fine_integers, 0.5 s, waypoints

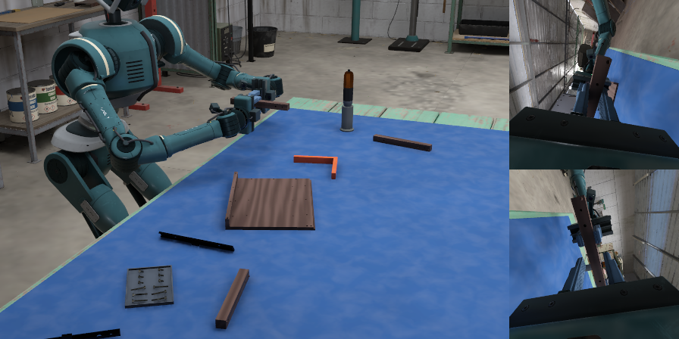R 471 79 150, -1 100 0, 1 0 100, 34. L 434 105 149, 0 -100 0, -1 0 -100, 18. Base. Camera 1293 -1802 747, -38 85 -37, 92 40 -1
47135,7929,14964,-65,-22161,-22080,3449,43375,10541,14948,134,-22153,22235,1826,0,0,0

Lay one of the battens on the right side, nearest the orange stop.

47015,9751,14870,-95,-22139,-22076,3449,43381,10532,14951,121,-22157,22241,0,0,0,0
